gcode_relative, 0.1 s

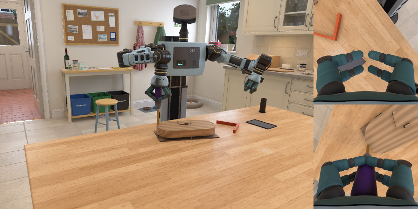R 532 -342 942, 1 -8 -100, 57 82 -6, 0, tips 19 -7 104, 19 6 103, -19 13 107, -19 -13 109. L 404 292 932, -17 -30 -94, -87 50 0, 8, tips 19 12 109, 19 -12 109, -19 -12 109, -19 12 109. Base. Camera 1640 -727 1228, -92 31 -25, 32 95 2

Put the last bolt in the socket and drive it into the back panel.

T1 G91 G1 X0.2 Y0.4 Z-0.5
T2 G91 G1 X0.0 Y0.0 Z0.0 A0.0 B0.0 C0.0 S8.3
